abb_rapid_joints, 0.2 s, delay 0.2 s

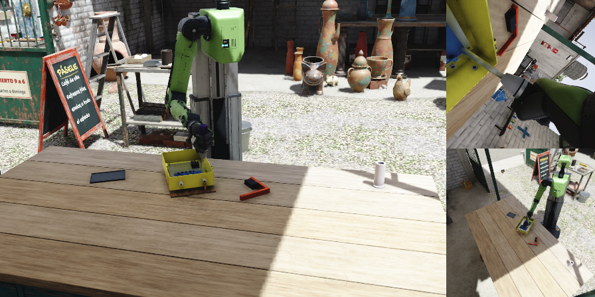R joints -1 17 93 -9 -75, 595 -314 955, 78 -63 -7, 62 78 -10, 0, tips 37 65 102, 20 34 73, 5 33 72, -9 30 65. Torso joints 793. Base. Camera 2179 -751 1590, -88 30 -37, 33 94 -3
MoveAbsJ [-0.5,16.9,93.0,-9.5,-75.5], vmax, fine, tool0;
g_MoveTo 0.0;
Set_thumb [36.7,65.1,102.0];
Set_index [19.5,34.4,72.7];
Set_middle [5.2,33.4,71.6];
Set_ring [-8.7,30.0,65.5];
Set_torso [792.7];
Set_base [0.0,0.0,0.0];

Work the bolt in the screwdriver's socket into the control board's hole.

MoveAbsJ [-0.2,16.8,92.2,-8.4,-75.2], vmax, fine, tool0;
Set_thumb [33.7,71.6,98.4];
Set_index [21.8,45.3,54.5];
Set_middle [4.8,44.4,55.6];
Set_ring [-10.2,43.9,53.2];
